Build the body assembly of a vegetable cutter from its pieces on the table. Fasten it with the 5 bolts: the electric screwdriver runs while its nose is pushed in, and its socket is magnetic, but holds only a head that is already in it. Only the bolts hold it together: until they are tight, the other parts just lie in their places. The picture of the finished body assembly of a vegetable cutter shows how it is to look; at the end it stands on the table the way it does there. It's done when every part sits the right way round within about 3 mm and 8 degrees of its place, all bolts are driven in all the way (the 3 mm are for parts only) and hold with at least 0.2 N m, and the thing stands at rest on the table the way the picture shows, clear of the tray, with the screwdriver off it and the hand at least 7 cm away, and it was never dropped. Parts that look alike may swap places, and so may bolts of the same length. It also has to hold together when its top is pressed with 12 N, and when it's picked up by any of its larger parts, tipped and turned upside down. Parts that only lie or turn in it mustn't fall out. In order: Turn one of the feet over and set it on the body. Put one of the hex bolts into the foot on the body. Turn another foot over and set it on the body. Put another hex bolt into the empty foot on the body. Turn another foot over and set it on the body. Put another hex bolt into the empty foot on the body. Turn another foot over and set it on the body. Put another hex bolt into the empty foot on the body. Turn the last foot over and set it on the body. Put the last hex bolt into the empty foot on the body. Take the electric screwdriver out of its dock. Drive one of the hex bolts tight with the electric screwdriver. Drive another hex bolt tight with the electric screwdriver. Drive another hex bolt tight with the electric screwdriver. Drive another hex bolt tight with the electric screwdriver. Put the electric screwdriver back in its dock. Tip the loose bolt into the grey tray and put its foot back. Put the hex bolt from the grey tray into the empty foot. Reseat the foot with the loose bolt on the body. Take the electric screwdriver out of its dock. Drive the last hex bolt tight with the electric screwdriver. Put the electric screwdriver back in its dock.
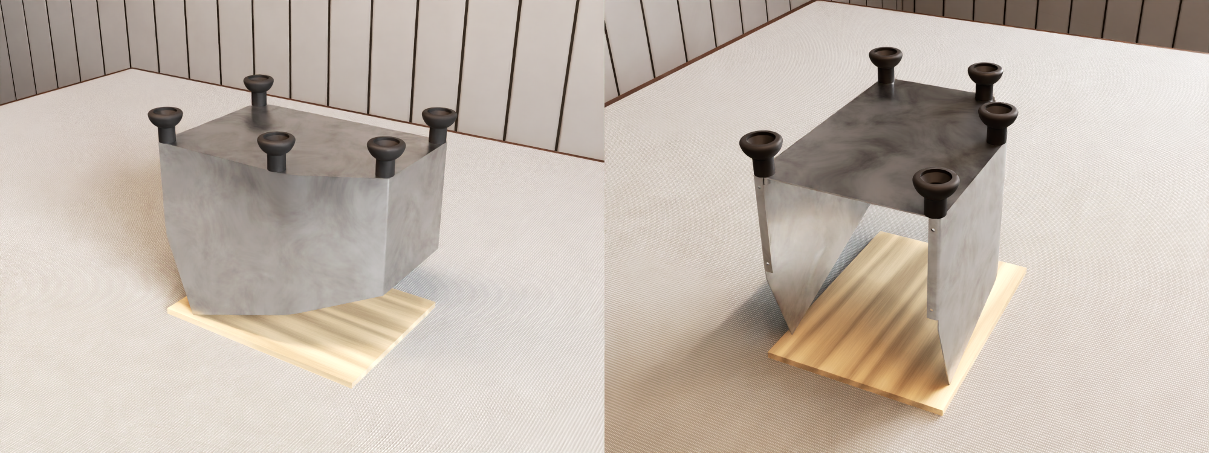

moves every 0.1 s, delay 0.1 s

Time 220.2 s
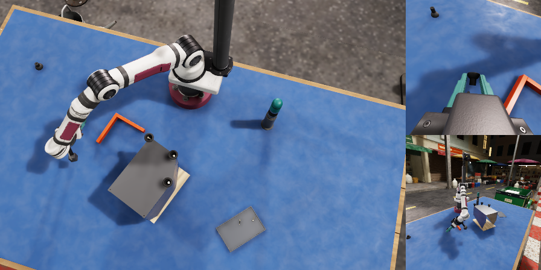C573 R379819365494575566600501508030

R503506493510499501500
R502507496507499501500
R501507498
R500505499501500500514
R500502499500500500512
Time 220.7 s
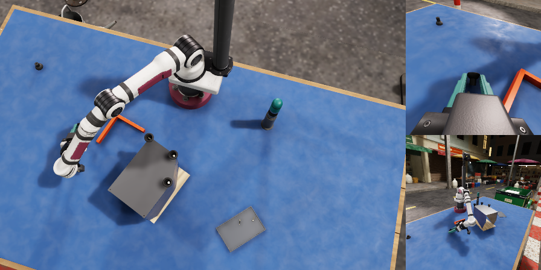C573 R381822361492562578600501509030

R500501500
hold
hold
hold
hold
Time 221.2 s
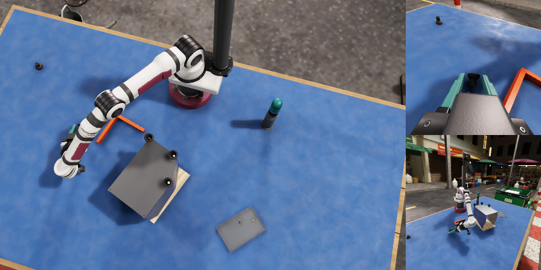C573 R381823361492562578600501509042

hold
hold
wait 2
R500500500499500500500
R500500500496500499500
R500500501492500499500
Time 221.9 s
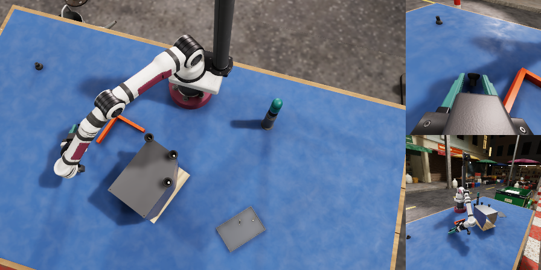C573 R381823361492563577600501509042

R500500501489500499500
R500500501485500498500
R499500501483500498500
R500500501482500498500
R500500500481501498500
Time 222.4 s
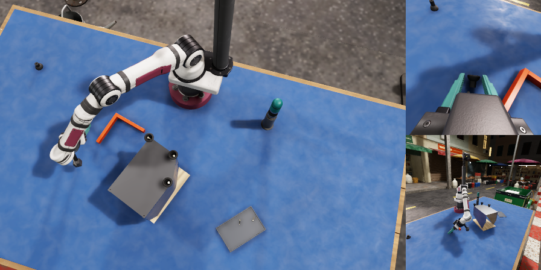C573 R381823362494579562600500510042

R500501500481501498500
R500501500481500498500
R500500500481500497500
R500500499481500497500
R500500499482500498500
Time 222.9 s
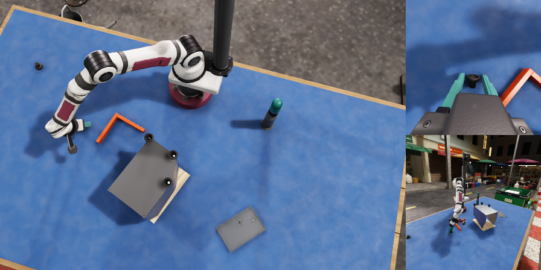C573 R381823362497595531600501509042

R501500499482500498500
R501500499481500498500
R500500499481500498500
R500500499482500497500
R500500499482500497500
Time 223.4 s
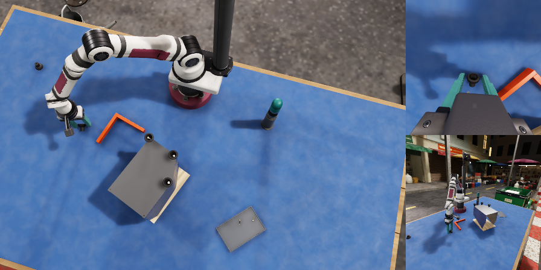C573 R381823361499600497600501509042

R500500499481500498500
R501500499481500498500
R500499499481500498500
R500499499481500498500
R500500499481500498500
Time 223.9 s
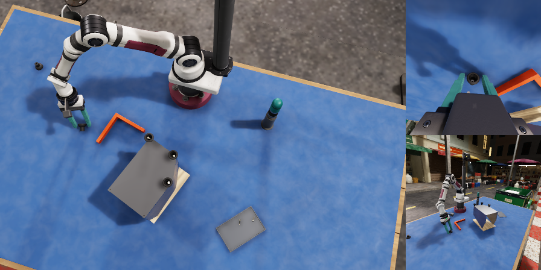C573 R381823361503593463600500509042

R500500498481500498500
R500500498482500498500
R500499499482500498500
R500499499484500499500
R500499499487500499500
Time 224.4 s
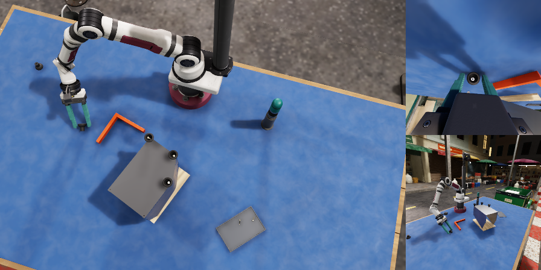C573 R381822361506575434600500509042

R500499500491500499500
R500500500494500499500
R500500500
hold
hold
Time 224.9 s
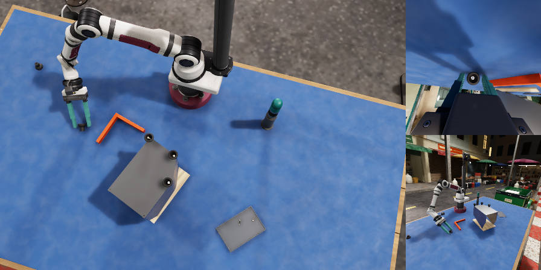C573 R381822361507564423600500509042

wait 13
R500500500500500500494
hold
hold
R500500500500500500494
hold
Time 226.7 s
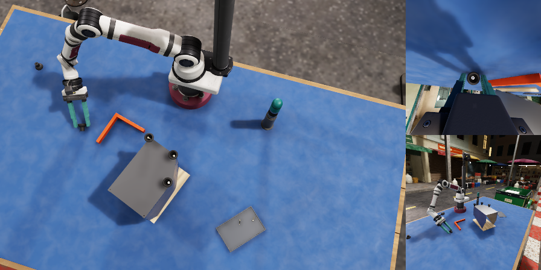C573 R381822361507564423600500509036

R500500500500500500494
hold
R500500500500500500494
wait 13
R500498500
R501496499
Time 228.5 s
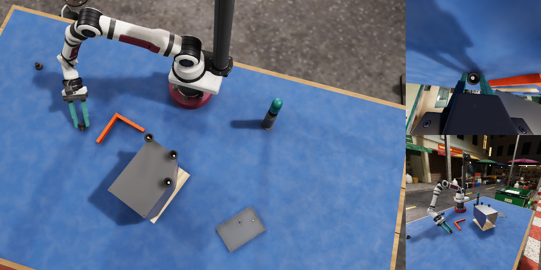C573 R381822361507564423600500509030

R501492498501499500500
R502488495502497501500
R504484490505494501500
R507483484508492501500
R510483480510490502500
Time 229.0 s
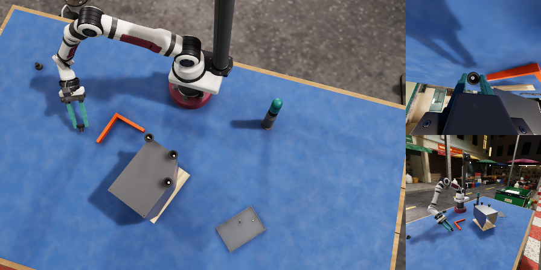C573 R383816358510569428599501515030

R512483478510488502500
R514483477511487502500
R515483477512487503500
R516483478512487504500
R517483479511487505500
